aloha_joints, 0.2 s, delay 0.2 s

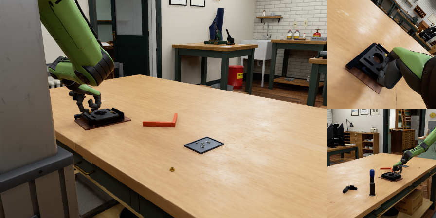R joints 6 37 80 -88 90, 408 -529 52, -1 0 -100, -9 -100 0, 2, tips 17 35 106, 18 60 108, 7 44 68, -10 41 61. Torso joints 768. Base. Camera -529 59 389, 64 -71 -29, -74 -67 -1
[0.099, 0.649, 1.389, -1.530, 1.575, 0.02, 0.017, 0.035, 0.106, 0.018, 0.060, 0.108, 0.007, 0.044, 0.068, -0.010, 0.041, 0.061, 0.768, 0.000, 0.000, 0.000]

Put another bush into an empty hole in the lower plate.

[0.105, 0.650, 1.319, -1.445, 1.554, 0.00, 0.018, 0.037, 0.105, 0.018, 0.058, 0.106, 0.007, 0.044, 0.069, -0.010, 0.041, 0.061, 0.768, 0.000, 0.000, 0.000]
